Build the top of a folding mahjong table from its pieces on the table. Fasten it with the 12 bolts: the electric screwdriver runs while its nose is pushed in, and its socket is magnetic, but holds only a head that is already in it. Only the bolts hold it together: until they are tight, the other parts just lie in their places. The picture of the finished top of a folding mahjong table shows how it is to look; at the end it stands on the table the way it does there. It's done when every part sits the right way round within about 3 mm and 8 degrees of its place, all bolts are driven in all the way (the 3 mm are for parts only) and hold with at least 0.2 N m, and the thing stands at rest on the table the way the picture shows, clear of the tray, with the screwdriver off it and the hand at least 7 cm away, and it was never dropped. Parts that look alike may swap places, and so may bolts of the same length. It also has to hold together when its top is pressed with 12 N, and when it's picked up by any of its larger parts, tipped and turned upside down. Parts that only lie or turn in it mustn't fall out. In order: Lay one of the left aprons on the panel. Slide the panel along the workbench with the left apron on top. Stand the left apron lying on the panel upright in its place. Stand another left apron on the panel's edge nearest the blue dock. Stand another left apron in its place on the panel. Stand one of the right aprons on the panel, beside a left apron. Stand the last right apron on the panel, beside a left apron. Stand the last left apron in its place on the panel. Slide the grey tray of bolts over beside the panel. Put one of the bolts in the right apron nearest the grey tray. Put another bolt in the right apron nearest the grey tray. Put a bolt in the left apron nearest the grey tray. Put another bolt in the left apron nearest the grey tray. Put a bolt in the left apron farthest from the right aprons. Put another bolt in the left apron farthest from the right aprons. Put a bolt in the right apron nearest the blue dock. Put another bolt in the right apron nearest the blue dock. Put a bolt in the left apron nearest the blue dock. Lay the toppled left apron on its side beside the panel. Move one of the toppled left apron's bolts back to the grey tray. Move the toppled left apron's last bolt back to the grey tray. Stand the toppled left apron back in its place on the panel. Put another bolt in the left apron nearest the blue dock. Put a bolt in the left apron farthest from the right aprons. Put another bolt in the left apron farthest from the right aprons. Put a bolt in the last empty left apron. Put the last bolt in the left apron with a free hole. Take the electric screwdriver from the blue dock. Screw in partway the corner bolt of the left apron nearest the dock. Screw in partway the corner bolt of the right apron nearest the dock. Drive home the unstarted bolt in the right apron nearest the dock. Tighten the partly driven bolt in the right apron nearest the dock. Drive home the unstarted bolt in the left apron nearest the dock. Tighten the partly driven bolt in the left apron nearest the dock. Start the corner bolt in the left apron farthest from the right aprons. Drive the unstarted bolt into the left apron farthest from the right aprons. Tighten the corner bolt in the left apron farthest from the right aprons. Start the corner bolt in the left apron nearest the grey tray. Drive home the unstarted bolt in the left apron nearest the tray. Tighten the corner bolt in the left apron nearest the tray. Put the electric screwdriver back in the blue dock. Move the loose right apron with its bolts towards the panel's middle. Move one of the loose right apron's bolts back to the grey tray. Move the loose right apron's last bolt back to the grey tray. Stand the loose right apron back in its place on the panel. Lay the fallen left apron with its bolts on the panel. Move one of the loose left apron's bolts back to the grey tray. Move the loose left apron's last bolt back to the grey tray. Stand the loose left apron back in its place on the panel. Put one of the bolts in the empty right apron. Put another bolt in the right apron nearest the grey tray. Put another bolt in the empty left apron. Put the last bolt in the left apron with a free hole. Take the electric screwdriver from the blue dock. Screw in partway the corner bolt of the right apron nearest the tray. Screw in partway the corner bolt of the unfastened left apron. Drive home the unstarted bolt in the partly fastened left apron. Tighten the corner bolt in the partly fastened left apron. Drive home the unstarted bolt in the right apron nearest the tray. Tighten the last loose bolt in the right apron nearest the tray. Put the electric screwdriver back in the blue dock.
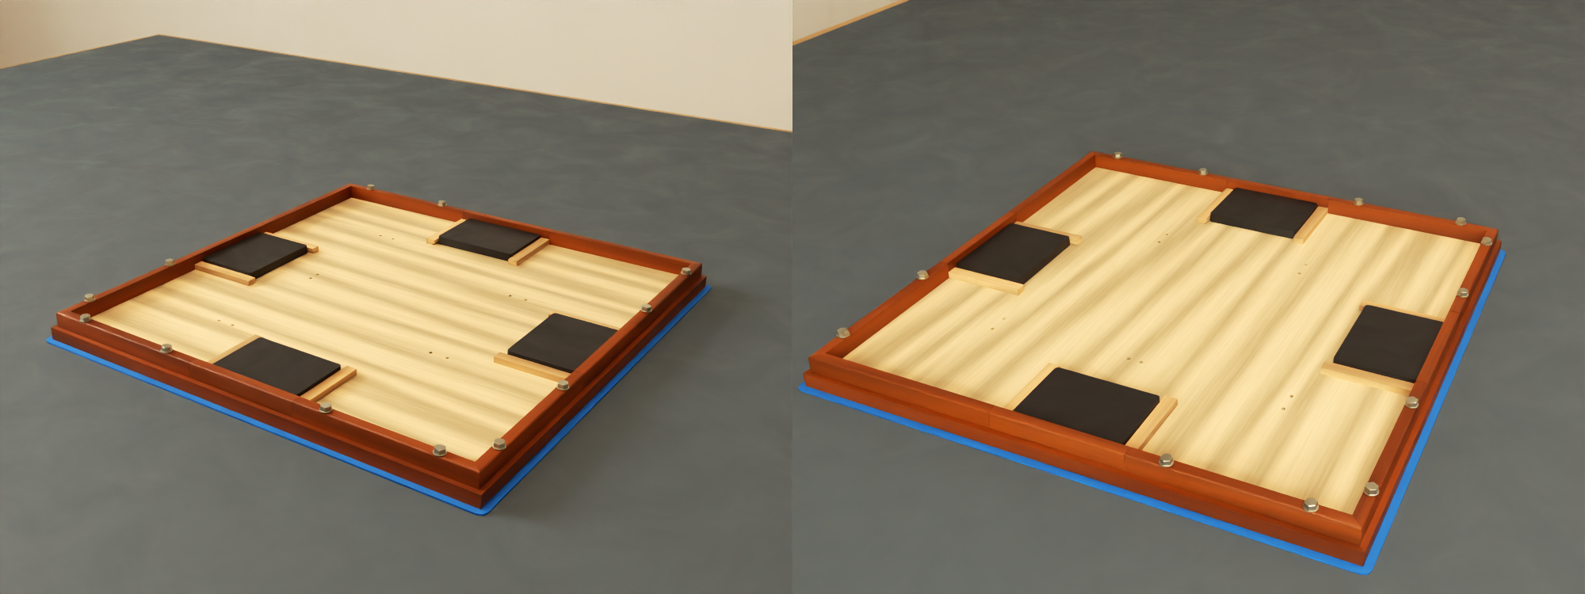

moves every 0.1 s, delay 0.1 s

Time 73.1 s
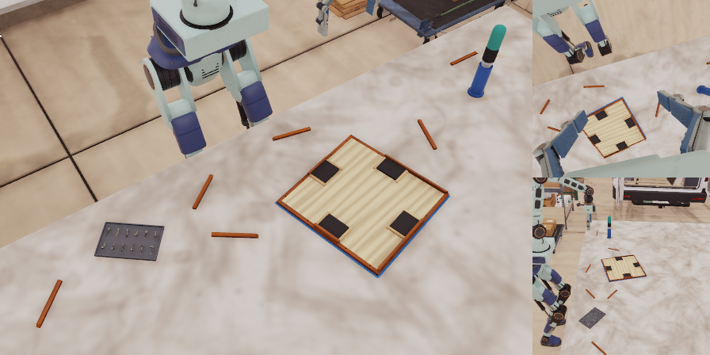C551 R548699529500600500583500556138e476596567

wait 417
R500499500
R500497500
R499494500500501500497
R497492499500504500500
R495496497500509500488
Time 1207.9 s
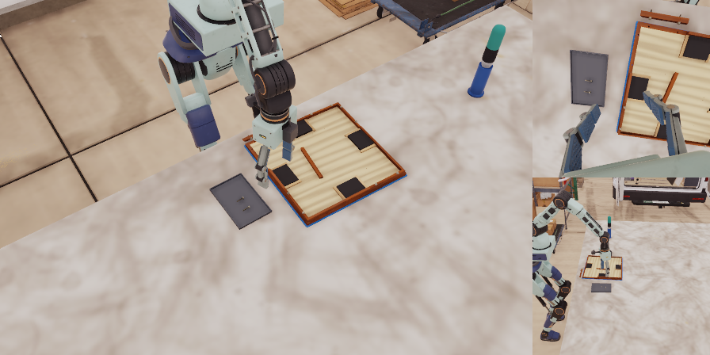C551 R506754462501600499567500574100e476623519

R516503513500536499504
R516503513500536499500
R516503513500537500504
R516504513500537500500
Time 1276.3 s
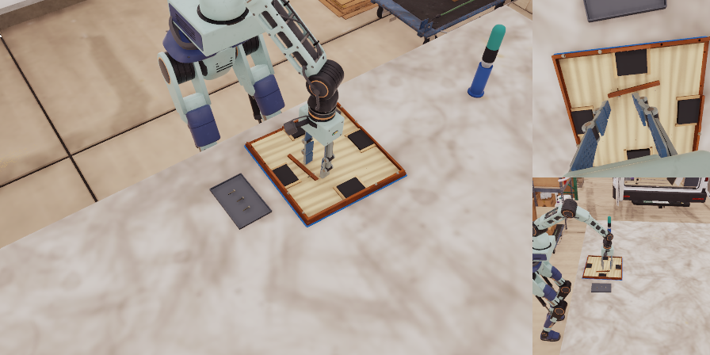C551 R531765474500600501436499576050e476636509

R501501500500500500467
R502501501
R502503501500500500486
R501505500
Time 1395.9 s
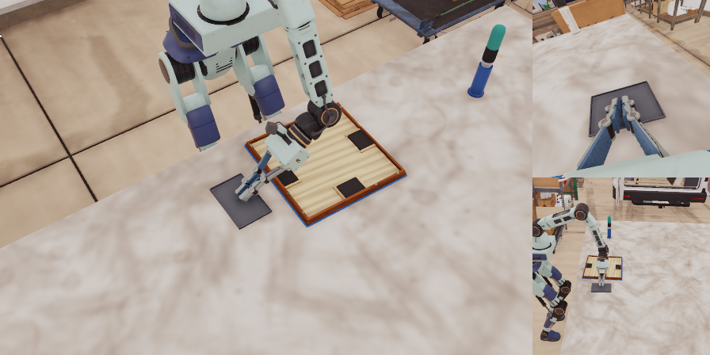C551 R485769455431558457447500585006e504649510

R505485505502516496500
R507487508503524493500
R508490510503531490500e483505490
R509493512502534489500
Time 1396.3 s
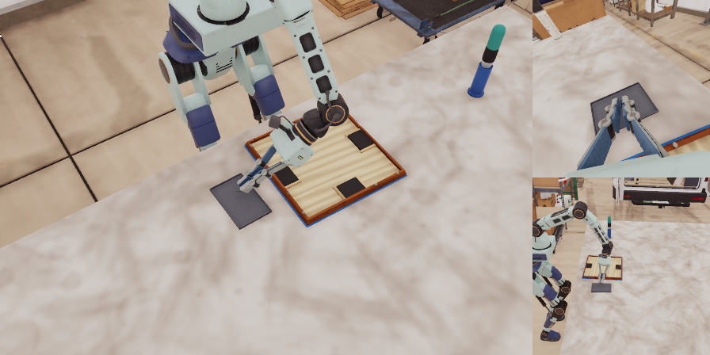C551 R487763457427563474467500594006e501647509

R509495512501536489500
R510496512499537488500
R509497512498536488500
R509497513496536489500
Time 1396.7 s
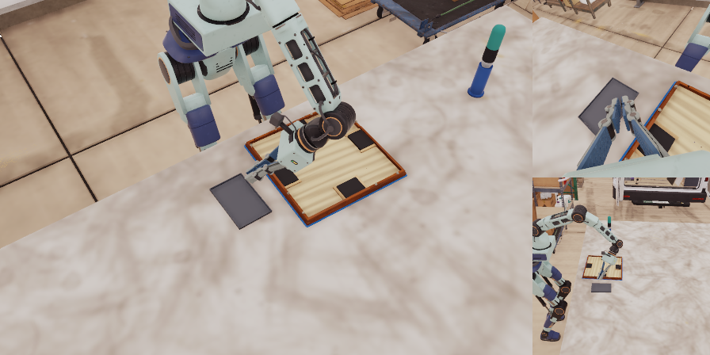C551 R492760463439577516525500597006e491650504

R508496512495537490500e472494496
R507497511493536490500
R506497512492536491500
R506497512491536492500
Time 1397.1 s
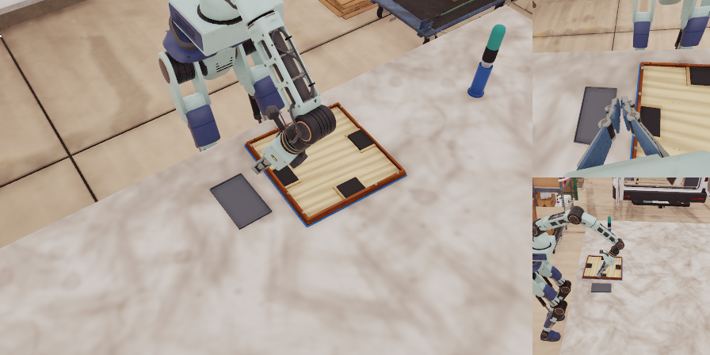C551 R495759467462586534567500575006e482647503

R506497511490536494500
R505497511489537495500
R505497512489537496500
R503497512489536498500
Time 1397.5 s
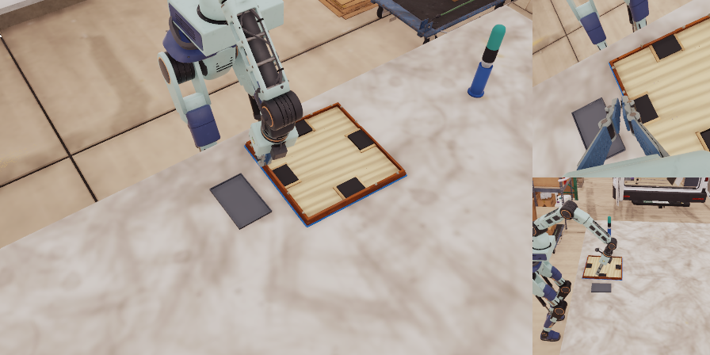C551 R498758472489594533595500530006e473636509

R503498511489535500500
R502498511488536501500
R501498511489536503500e506475526
R500498511490535505500
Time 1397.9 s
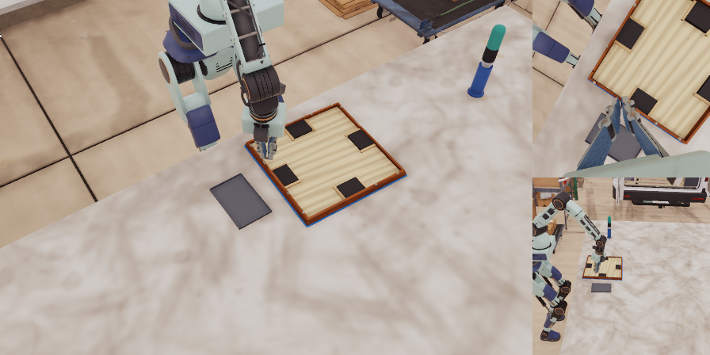C551 R499757477504598517597500475006e471623519

R501498512490536506500
R500498512491536508500
R498499512492535509500
R498500512494536510500
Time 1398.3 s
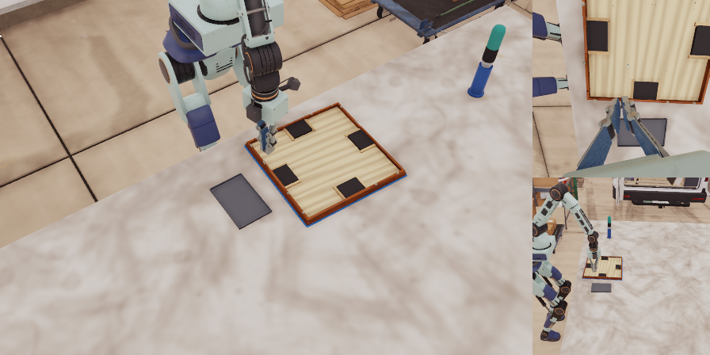C551 R499756483498600499566500425006e484614533

R497500513495536511500
R496500513496536512500
R496500514497536512500
R496500513499536512500
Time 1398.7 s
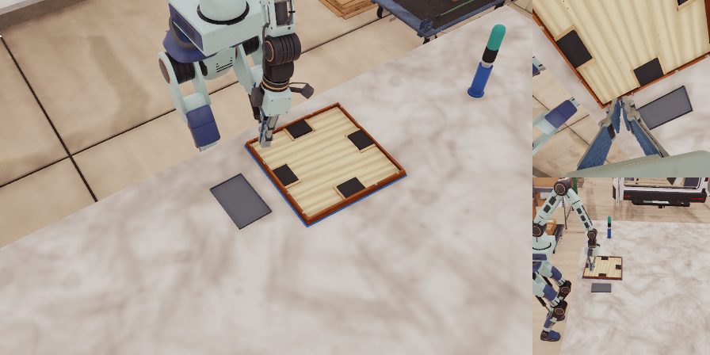C551 R497756488481598497517500401006e501615540

R494501514501536512500e527515498
R494503514503535512500
R494504514504535512500
R495506513504531510500
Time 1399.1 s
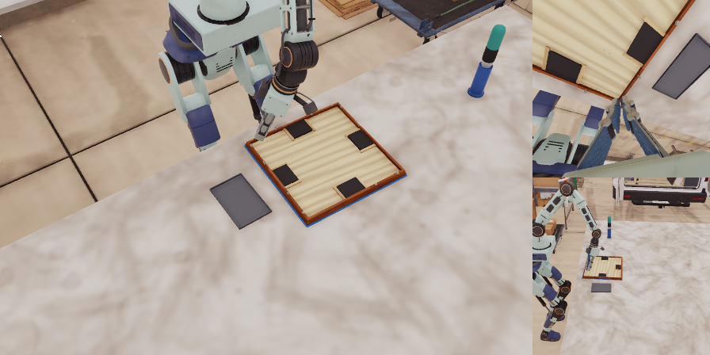C551 R495756494467594510470500404006e509620539

R496509511504525507500
R496512507504517504500
R498514503502509502500
R499512502
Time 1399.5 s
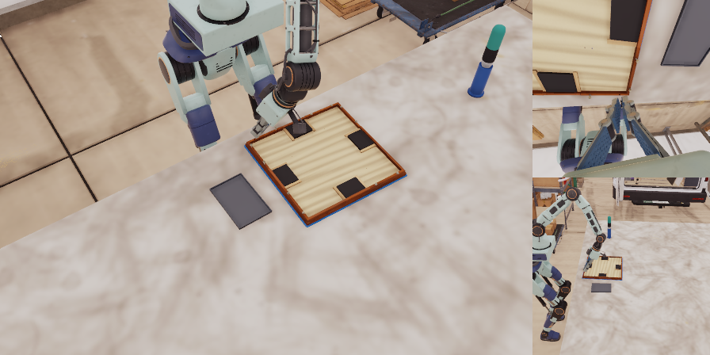C551 R493761498464588530436500423006e515630531

R500508501
R500504500500500500500
hold
hold
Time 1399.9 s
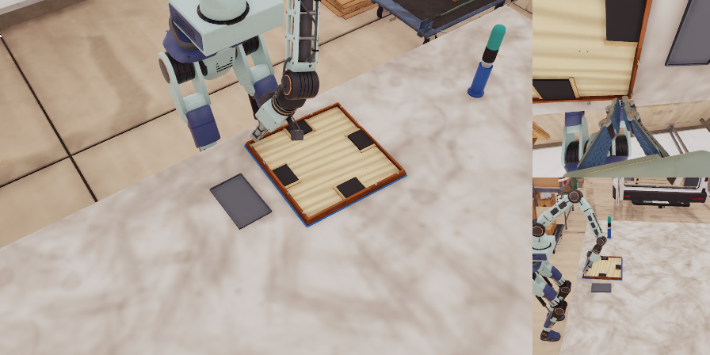C551 R493764499464588531435500424006e516632530

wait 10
R500501500
R500503500
R500504500
R500503500
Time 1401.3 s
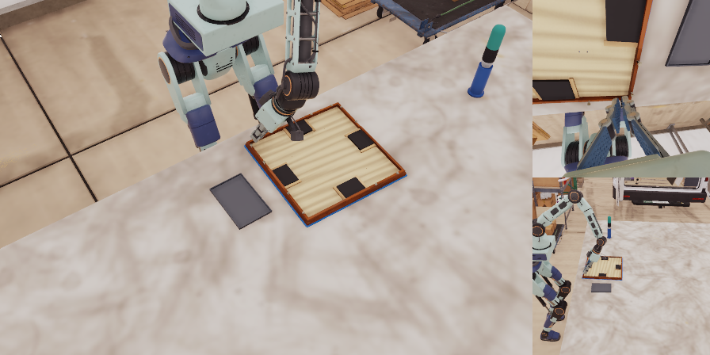C551 R493764499464588531435500424006e516632530

R500502500
R500502500
R500502500
R500502500
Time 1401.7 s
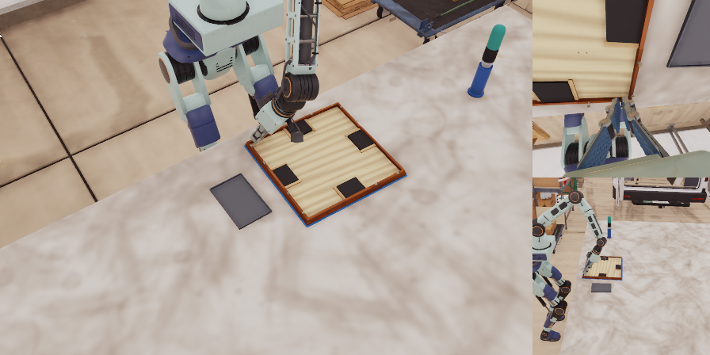C551 R493765499464588531435500424006e516633530

R500502500
R500503500
R500504500
hold
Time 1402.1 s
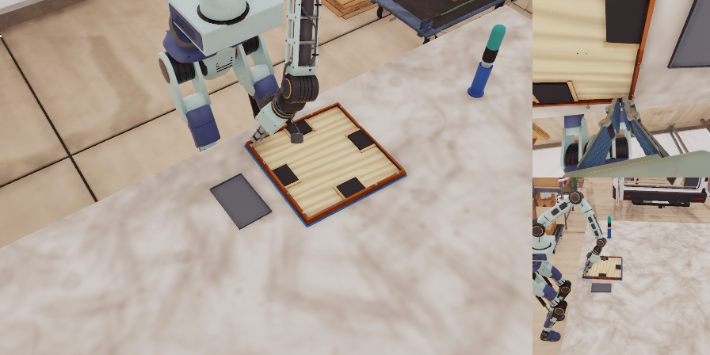C551 R493766499464588531435500424006e517633529

hold
hold
hold
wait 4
R500500500500500500504
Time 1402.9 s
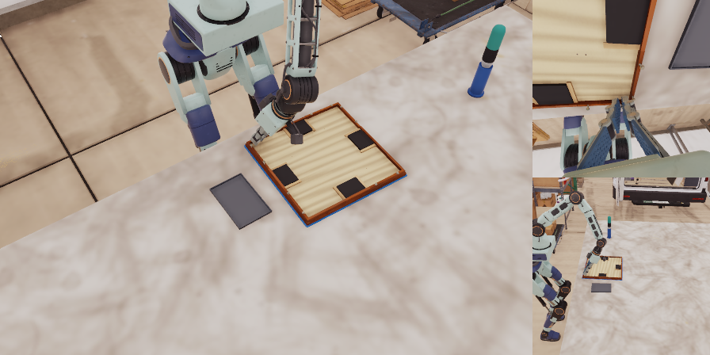C551 R493767499464588531435500424006e517634529

hold
hold
hold
hold
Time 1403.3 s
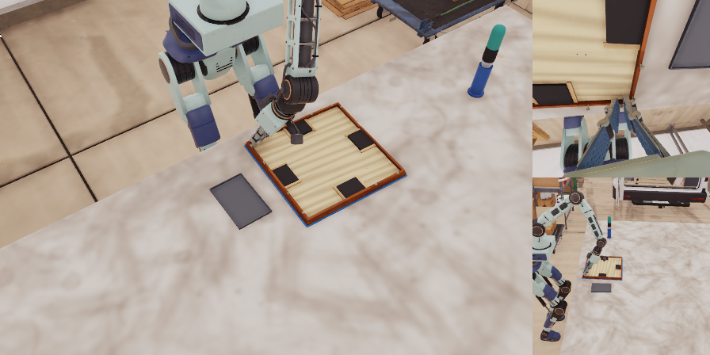C551 R493767499464588531435500424010e517634529

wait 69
R500499500
R501497500
R502492501500499500500
R503486501500498500500
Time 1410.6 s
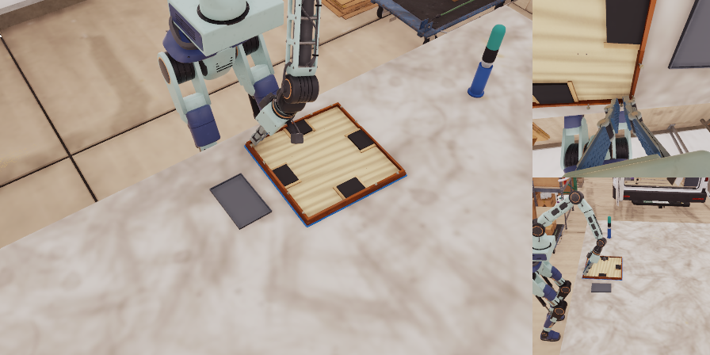C551 R493765499464588530435500424010e517633530

R508480502499494499505e495484513
R516476504499489498500
R527474506499483498500
R535475508499478498500
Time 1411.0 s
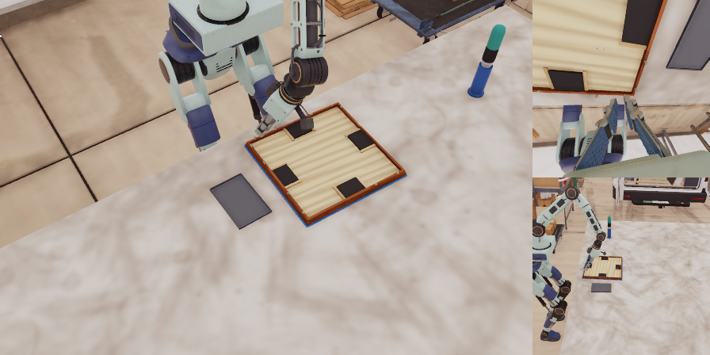C551 R500755500462590523448500415015e515624539

R540477508498475497504
R542478509498473496500
R543480510499472495503
R544481510500472495500
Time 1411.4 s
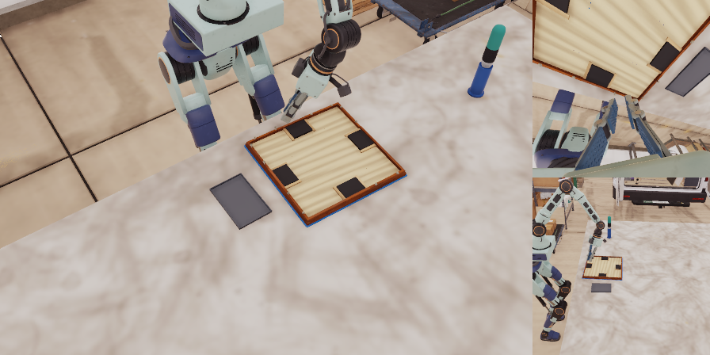C551 R516747504461592507480499402022e515618549

R545481510501471495503
R545482510501472495500
R545484510501472495504
R546486511501471495500
